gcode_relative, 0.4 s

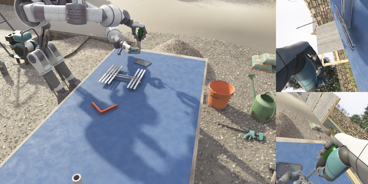R 737 189 292, 16 12 -98, 68 71 20, 20, tips 21 36 153, 34 77 155, 9 77 154. L 744 191 163, 95 26 -18, -31 91 -27, 0, tips 25 -50 133, 28 -65 135, 9 -55 84. Base. Camera 1231 -1426 968, -24 77 -59, 95 31 2

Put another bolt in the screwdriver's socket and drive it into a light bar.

T1 G91 G1 X0.5 Y0.7 Z0.1 A0.2 B-0.1 C-13.2 S5.4
